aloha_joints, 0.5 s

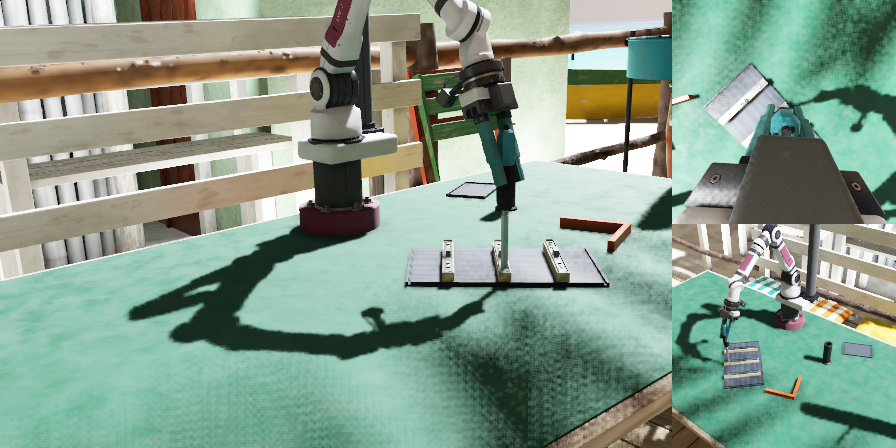R joints 2 23 107 -10 33 -7, 470 -22 172, 37 -3 -93, -5 -100 1, 27. Camera 1165 -850 396, -78 56 -26, 60 80 -5
[0.043, 0.403, 1.862, -0.167, 0.569, -0.115, 0.34]

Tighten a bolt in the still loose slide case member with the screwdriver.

[0.113, 0.478, 1.713, -0.060, 0.753, -0.336, 0.01]
